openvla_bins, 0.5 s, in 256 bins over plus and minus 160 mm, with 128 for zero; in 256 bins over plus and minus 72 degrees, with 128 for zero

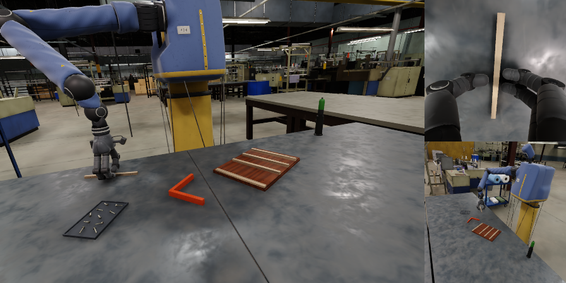R -415 138 831, 6 95 32, 6 32 -95, 24, tips 0 -24 159, 15 23 160, -15 23 160. Base. Camera 374, -6 -95 -31

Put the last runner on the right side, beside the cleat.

127 130 129 128 128 128 41 128 128 128 128 128 128 128 128 128 128 128 128
